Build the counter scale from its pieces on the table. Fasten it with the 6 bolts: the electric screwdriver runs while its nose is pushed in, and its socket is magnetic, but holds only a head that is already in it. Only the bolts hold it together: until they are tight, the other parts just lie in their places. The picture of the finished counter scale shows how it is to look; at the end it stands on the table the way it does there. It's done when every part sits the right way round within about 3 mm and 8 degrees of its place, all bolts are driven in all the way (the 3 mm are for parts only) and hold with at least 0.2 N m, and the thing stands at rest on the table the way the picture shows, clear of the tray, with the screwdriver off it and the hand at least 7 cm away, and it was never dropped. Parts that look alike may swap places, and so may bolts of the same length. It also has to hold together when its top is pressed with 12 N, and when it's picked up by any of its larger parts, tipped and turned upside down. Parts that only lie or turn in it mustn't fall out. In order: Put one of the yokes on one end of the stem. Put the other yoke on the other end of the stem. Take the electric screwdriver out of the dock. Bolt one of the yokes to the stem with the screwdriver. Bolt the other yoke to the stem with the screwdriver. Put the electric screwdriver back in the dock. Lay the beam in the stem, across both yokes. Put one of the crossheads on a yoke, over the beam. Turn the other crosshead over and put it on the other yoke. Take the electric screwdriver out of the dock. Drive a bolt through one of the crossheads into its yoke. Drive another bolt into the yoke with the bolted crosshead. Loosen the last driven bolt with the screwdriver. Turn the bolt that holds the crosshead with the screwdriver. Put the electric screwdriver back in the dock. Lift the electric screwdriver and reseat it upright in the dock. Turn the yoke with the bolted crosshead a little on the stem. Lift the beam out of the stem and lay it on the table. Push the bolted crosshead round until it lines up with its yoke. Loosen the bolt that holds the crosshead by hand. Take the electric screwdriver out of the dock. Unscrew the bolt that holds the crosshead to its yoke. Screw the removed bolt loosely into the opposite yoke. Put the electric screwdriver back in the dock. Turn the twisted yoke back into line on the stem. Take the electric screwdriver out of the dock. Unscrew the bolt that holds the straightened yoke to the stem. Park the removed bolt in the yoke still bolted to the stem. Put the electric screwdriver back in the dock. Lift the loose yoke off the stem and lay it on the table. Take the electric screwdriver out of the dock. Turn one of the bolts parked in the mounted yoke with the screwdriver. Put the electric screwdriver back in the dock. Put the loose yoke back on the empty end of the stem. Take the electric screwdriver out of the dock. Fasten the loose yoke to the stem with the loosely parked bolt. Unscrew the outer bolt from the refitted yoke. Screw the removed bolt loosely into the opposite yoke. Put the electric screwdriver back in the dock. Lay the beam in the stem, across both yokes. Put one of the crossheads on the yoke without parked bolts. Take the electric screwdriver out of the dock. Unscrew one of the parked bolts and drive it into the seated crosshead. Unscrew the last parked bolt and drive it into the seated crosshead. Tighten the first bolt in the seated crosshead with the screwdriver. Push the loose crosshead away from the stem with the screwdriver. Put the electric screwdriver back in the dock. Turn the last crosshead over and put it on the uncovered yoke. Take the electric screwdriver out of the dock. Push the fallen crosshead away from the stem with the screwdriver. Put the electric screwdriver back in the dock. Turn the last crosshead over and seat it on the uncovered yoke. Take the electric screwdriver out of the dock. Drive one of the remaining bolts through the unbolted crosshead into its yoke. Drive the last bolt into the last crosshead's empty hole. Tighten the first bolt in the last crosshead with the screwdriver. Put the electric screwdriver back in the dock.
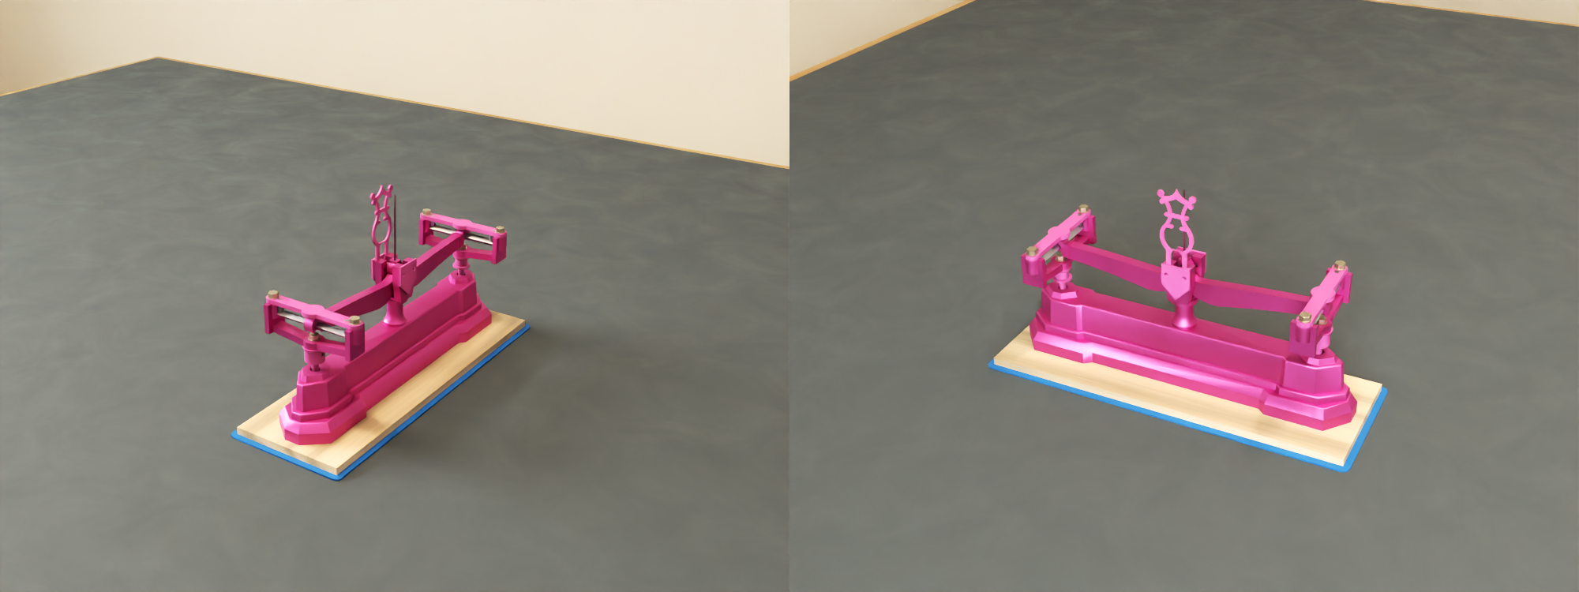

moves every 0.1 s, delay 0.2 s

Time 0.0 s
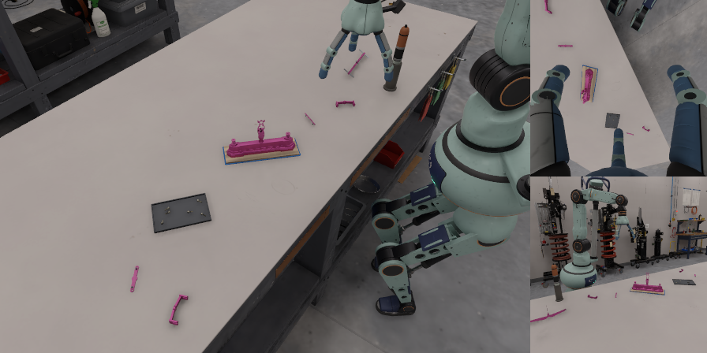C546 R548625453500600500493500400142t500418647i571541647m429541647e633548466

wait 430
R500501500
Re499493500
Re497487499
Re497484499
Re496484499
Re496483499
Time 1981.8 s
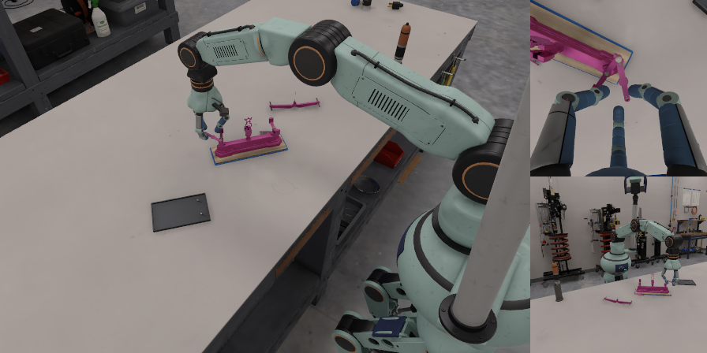C546 R456692474500600500402500480032t500477646i521512647m480512646e526605429

hold
hold
Ri499500499
hold
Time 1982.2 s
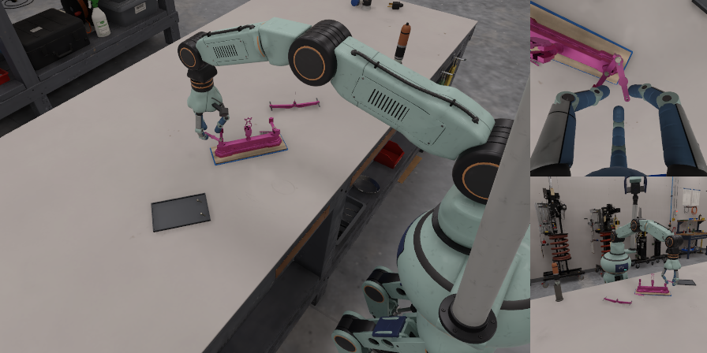C546 R456692474500600500402500480032t500477646i521512647m480512646e526605429

hold
Ri499499500
hold
hold
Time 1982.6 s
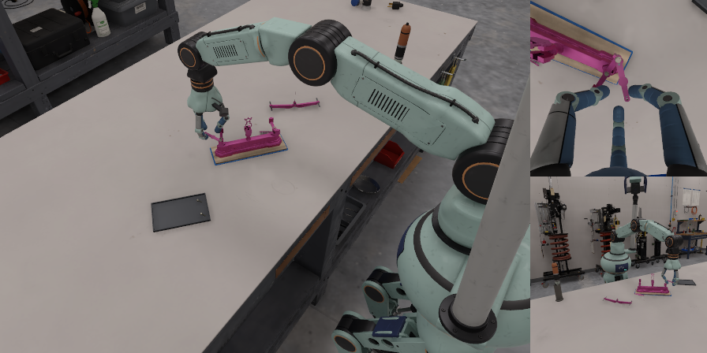C546 R456692474500600500402500480032t500476646i521513646m480512646e526605429

hold
hold
hold
hold
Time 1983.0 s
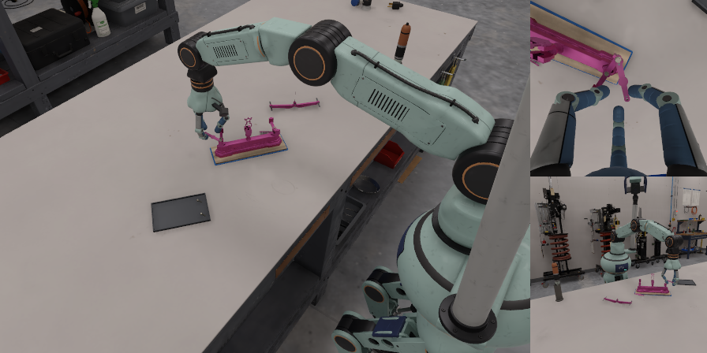C546 R456692474500600500402500480032t500476646i521512647m480512646e526605429

hold
hold
Ri499498500
hold
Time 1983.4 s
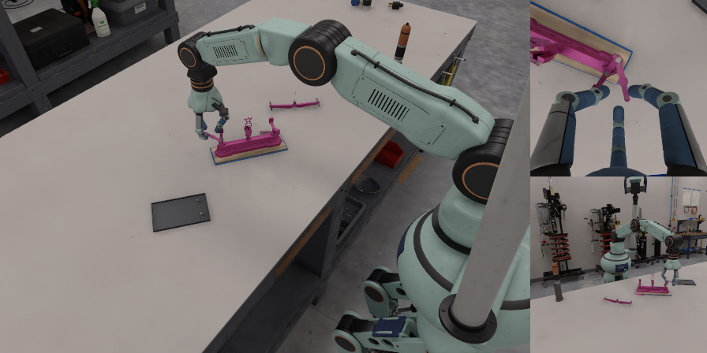C546 R456692474500600500402500480032t500476646i521512647m480512646e526605429

hold
hold
Ri498499499
hold
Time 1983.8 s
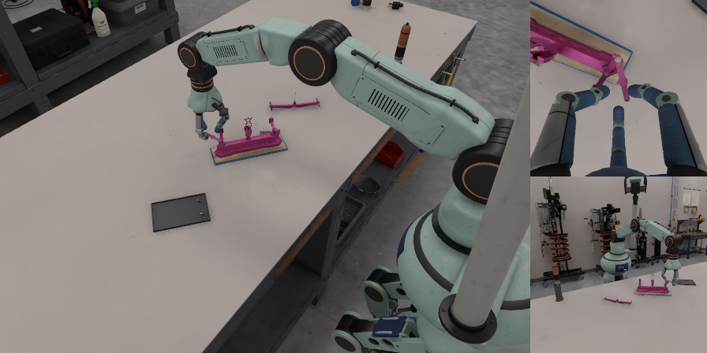C546 R456692474500600500402500480031t500476646i521512647m480512646e526605429

hold
hold
hold
hold
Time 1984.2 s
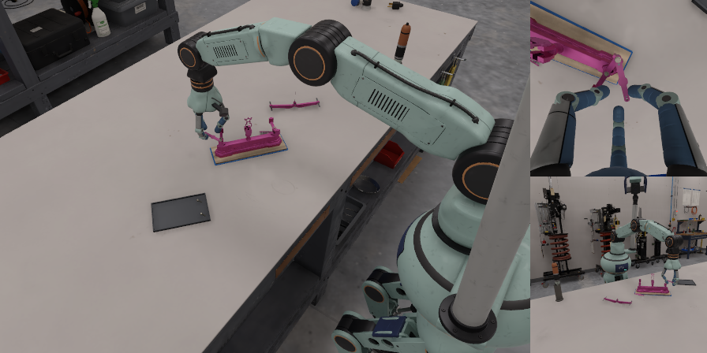C546 R456692474500600500402500480031t500476646i521512647m480512646e526605429

hold
hold
hold
hold
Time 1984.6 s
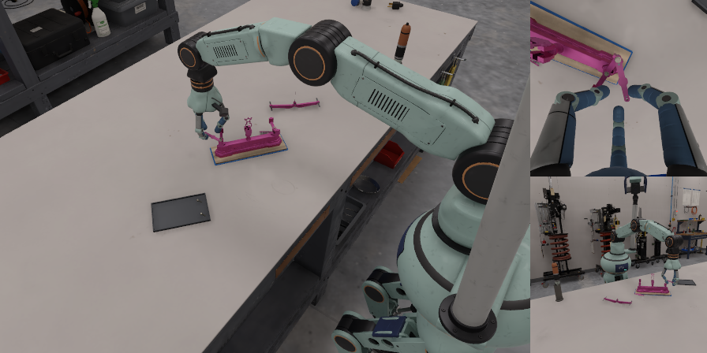C546 R456692474500600500402500480031t500476646i521512647m480512646e526605429

hold
hold
R501500501500501500500i499499499
hold
